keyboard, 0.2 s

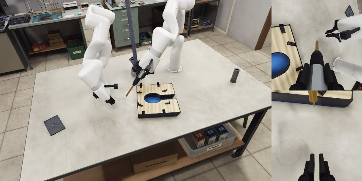R -208 820 890, 45 89 7, 14 1 -99, 8. L -3 653 938, -56 82 -14, -83 -53 19, 29. Camera 923, -4 64 77, 100 6 0

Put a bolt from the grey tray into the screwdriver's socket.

L> d25 r7 w17 i2 q5 l6 x29
